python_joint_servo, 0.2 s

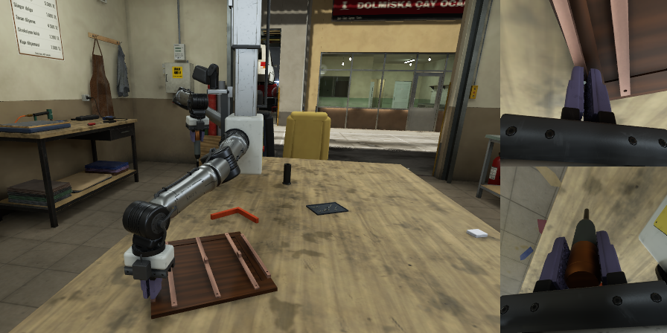R joints 120 -13 -78 106 120 -98 -1, 221 140 1021, 10 -18 -98, -85 -53 1, 30. L joints 53 95 -78 33 112 -79 22, 157 911 793, -1 0 -100, -100 8 1, 5. Torso joints 149. Base. Camera -82 1468 1235, 4 -97 -25, -100 -4 2
right.servo_j([2.101, -0.220, -1.353, 1.847, 2.091, -1.715, -0.019])
right.gripper.move(0.030)
left.servo_j([0.929, 1.657, -1.362, 0.575, 1.962, -1.387, 0.379])
left.gripper.move(0.005)
torso.move(0.149)
base.move(0.000, 0.000, 0.000)

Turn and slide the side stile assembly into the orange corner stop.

right.servo_j([2.102, -0.220, -1.352, 1.845, 2.092, -1.716, -0.019])
right.gripper.move(0.000)
left.servo_j([0.911, 1.657, -1.346, 0.573, 1.965, -1.390, 0.805])
left.gripper.move(0.006)
